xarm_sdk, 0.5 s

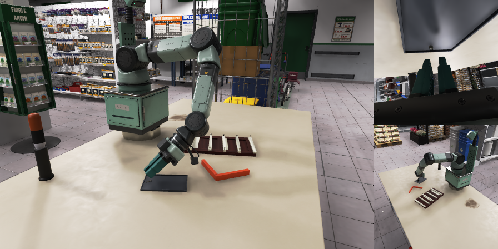R 293 -376 43, -53 -55 -65, 72 -70 0, 14. Camera 700 -980 450, -39 86 -32, 91 41 0
arm.set_servo_cartesian([293.2, -376.2, 43.3, 179.6, 49.8, 45.5])
arm.set_gripper_position(127)

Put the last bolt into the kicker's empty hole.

arm.set_servo_cartesian([291.6, -374.0, 24.4, 179.5, 49.7, 45.5])
